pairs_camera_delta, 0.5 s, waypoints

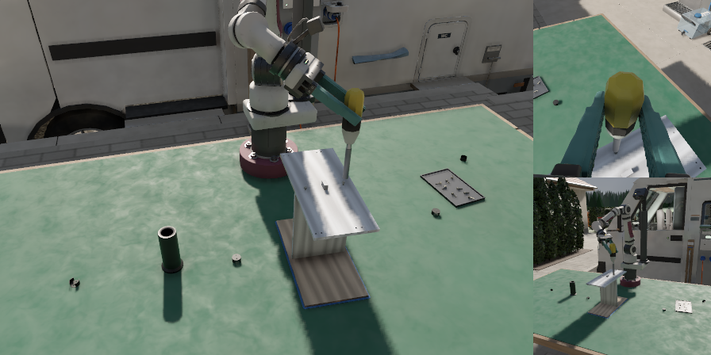R 162 -117 831, 80 59 7, -34 55 -76, 33. Camera 745, 0 -81 -58

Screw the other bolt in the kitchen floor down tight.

position x=-2 y=+5 z=+4 rotation rx=+0.1 ry=-0.1 rz=+0.1 grip=-32
